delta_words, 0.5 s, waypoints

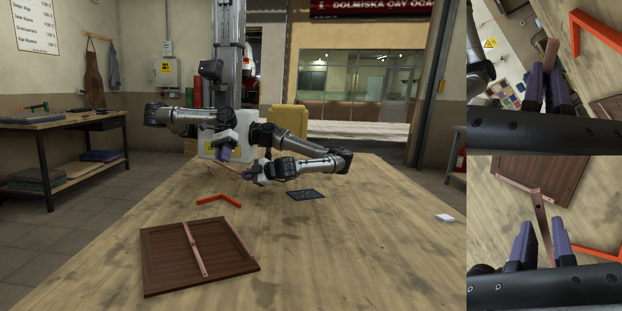R -34 258 948, -7 79 -61, -75 36 55, 21. L 63 342 1010, -75 37 55, -7 78 -62, 8. Base. Camera 1235, 1 25 97, 100 -2 0

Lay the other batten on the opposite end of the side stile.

R left 1 down 11 near 7 tipaway 0 L right 0 close 2 B500500500
